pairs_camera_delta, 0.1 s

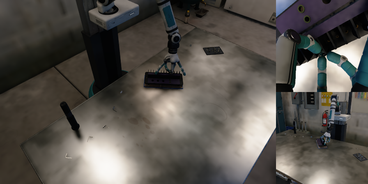R 234 -142 1321, -2 85 52, 0 -52 85, 17, tips 0 -16 132, 106 -34 134, 10 14 133, -10 14 133, -97 -32 142. Base. Camera 973, -1 -65 -76

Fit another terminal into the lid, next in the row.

position x=+1 y=+2 z=+1 rotation rx=+0.4 ry=+0.2 rz=-2.0 grip=-15 thumb thumb_x=+0 thumb_y=+3 thumb_z=-2 index index_x=-7 index_y=+2 index_z=+5 middle middle_x=-2 middle_y=-4 middle_z=-3 ring ring_x=+3 ring_y=-3 ring_z=-3 little little_x=+1 little_y=+0 little_z=+0 | base forward=+0 left=+0 turn_left=+0.0
